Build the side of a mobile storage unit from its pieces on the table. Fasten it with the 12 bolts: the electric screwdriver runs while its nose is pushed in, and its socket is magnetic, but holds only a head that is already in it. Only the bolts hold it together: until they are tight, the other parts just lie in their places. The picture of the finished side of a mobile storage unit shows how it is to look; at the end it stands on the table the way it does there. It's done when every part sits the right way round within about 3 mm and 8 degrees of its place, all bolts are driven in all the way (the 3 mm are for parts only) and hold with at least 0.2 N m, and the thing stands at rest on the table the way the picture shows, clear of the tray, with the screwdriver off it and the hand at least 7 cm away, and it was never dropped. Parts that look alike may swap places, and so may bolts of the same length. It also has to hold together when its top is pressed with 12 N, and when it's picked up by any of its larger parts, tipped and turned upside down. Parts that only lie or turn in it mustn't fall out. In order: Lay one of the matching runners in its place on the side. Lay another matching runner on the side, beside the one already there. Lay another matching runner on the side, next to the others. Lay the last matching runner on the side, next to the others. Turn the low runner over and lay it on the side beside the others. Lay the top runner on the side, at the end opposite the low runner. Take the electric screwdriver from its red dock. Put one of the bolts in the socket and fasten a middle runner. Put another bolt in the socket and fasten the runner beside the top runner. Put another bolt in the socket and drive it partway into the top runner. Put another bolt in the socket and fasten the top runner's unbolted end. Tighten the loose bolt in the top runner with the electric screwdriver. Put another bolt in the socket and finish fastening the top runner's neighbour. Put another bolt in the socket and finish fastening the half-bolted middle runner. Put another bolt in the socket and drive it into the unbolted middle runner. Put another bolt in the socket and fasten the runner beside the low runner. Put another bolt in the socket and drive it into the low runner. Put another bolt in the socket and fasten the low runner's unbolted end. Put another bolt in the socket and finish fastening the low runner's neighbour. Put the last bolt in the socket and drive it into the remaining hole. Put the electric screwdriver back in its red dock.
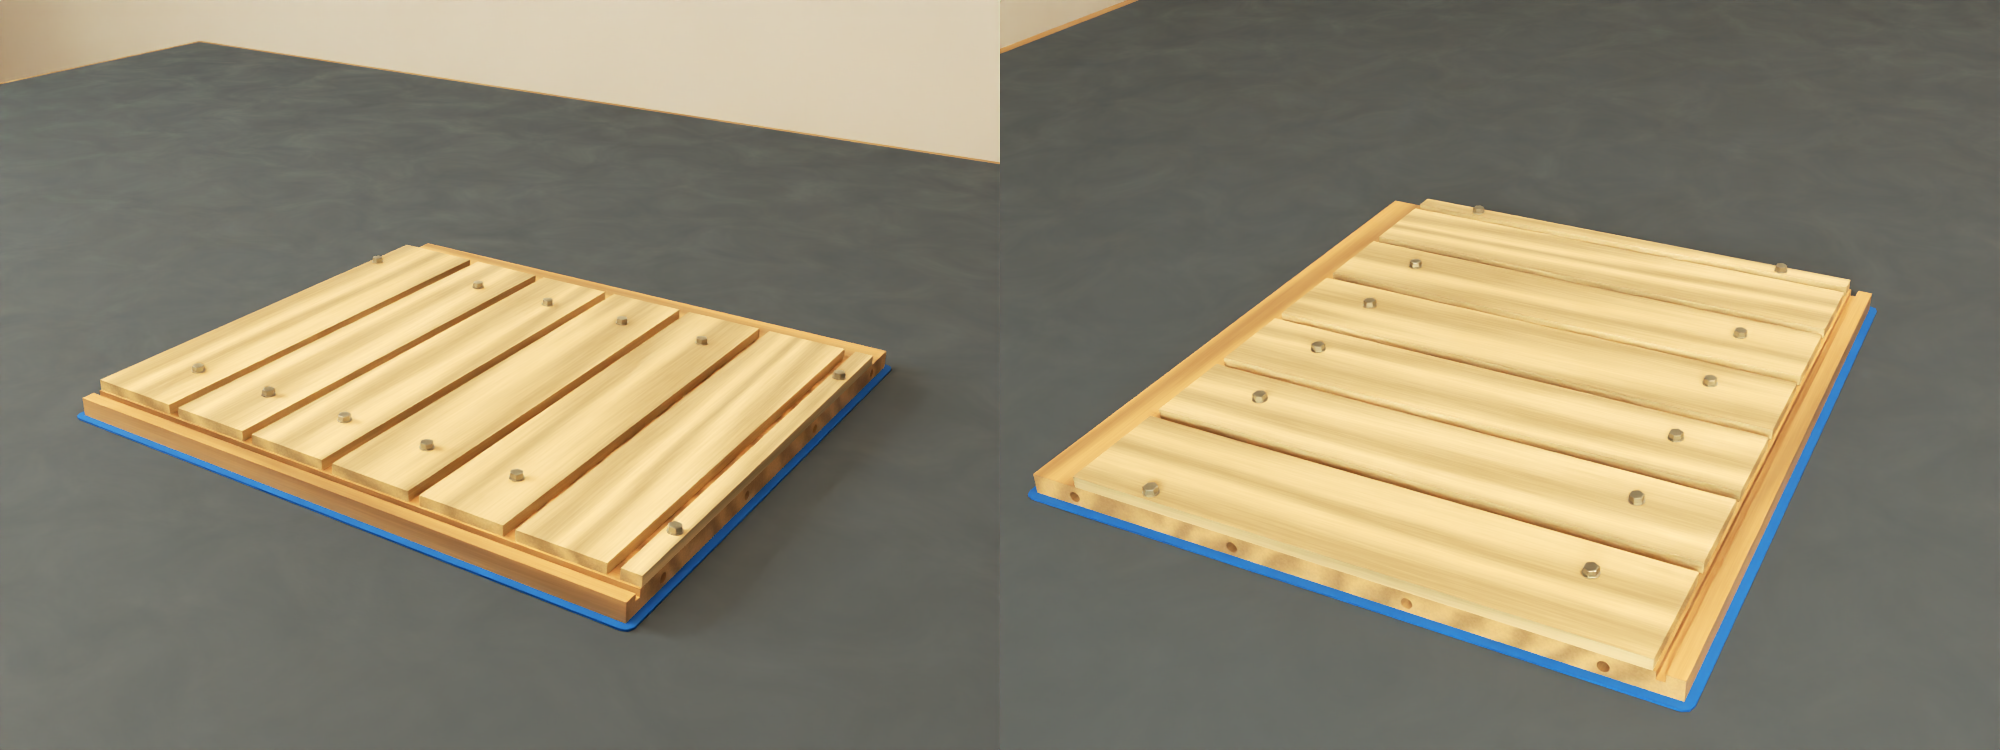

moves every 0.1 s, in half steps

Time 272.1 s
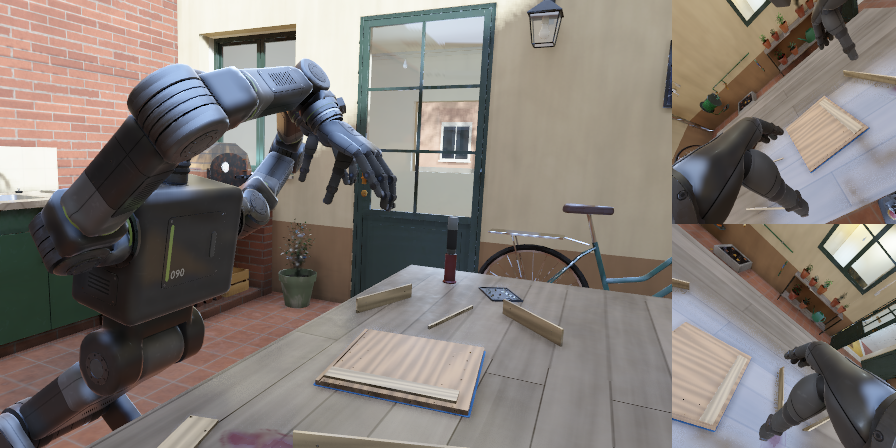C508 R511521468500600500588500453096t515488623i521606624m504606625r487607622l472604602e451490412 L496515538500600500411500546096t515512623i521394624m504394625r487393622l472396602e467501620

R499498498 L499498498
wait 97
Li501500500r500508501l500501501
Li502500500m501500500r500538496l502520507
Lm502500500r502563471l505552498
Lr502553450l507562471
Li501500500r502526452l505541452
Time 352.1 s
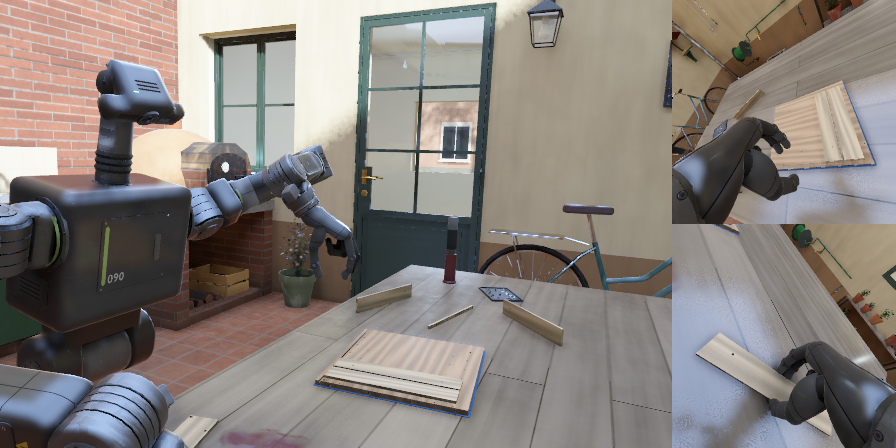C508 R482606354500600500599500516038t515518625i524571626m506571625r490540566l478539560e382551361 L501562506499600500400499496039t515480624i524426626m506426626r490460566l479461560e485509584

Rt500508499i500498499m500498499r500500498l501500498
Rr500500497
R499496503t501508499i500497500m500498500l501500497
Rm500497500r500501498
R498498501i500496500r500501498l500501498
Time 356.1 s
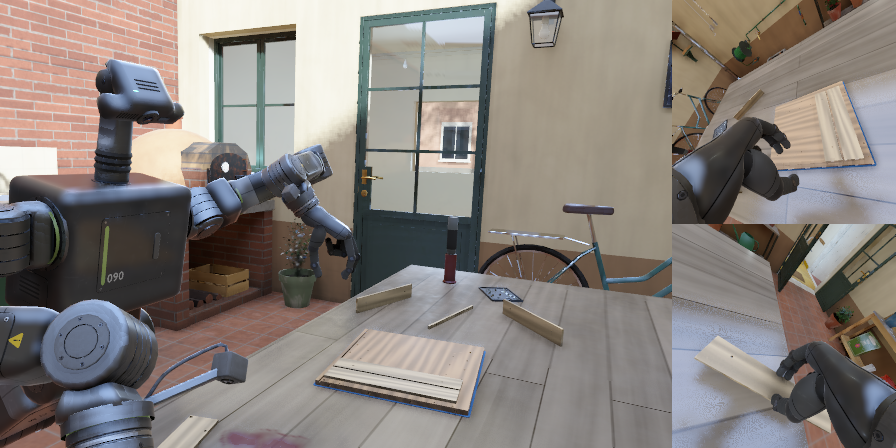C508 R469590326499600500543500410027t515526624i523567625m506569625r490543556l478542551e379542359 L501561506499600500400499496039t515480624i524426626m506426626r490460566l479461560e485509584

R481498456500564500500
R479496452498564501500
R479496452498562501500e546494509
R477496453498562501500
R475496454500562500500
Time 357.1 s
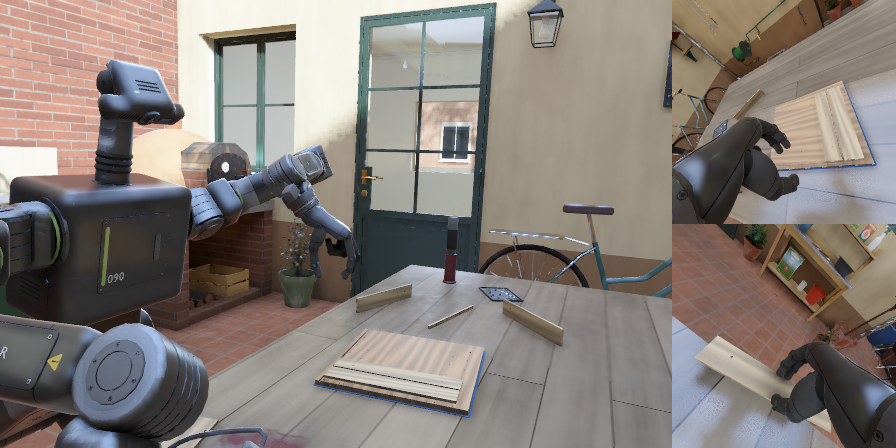C508 R461590309499600499463499407027t515526624i523567625m506569625r490543556l478542551e397542363 L501561506499600500400499496039t515480624i524426626m506426626r490460566l479461560e485509584

R499498503
hold
B500502500
B499507500
B499513500
B498519500
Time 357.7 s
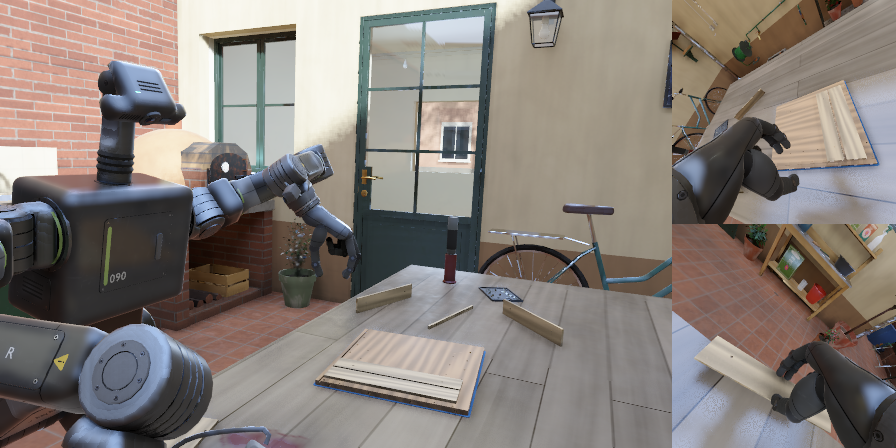C508 R462591310499600500463500407027t515526624i523567625m506569625r490543556l478542551e398542366 L502561507500600501400500496039t515480624i524426626m506426626r490460566l479461560e487509587

B497525501
B497530501
B497535500
B496540500
B496545501
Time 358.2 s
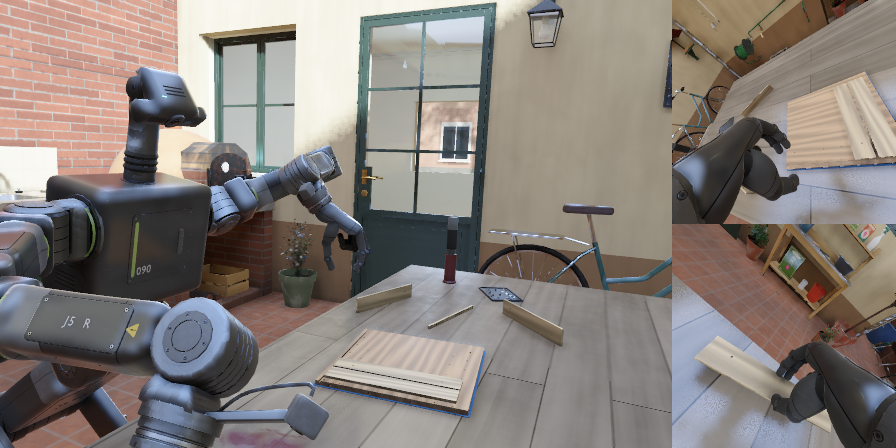C508 R469591327499600500463499407027t515526624i523567625m506569625r490543556l478542551e405542382 L509561525499600501400500496039t515480624i524426626m506426626r490460566l479461560e493510603

B495549501
B494553501
B494557501
B494562501
B494564501
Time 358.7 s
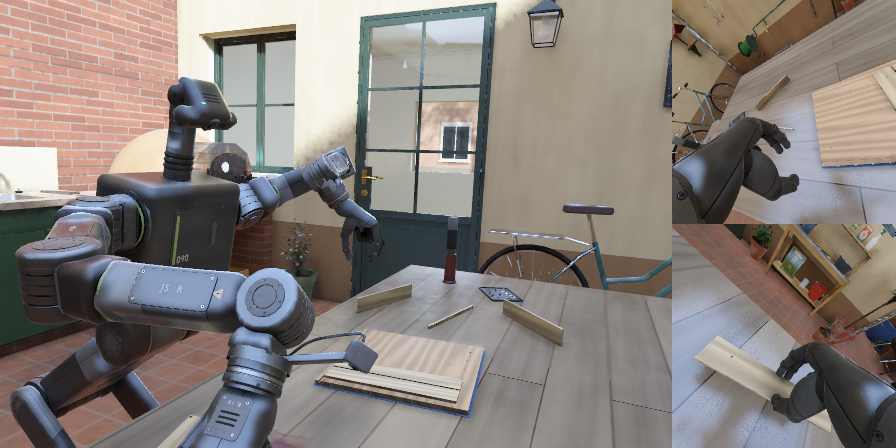C508 R481590356499600500463499407027t515526624i523567625m506569625r490543556l478542551e417542410 L520561554500600501400500496039t515480624i524426626m506426626r490460566l479461560e504510632

B494567501
B493569501
B493571501
B493571501
B493572501
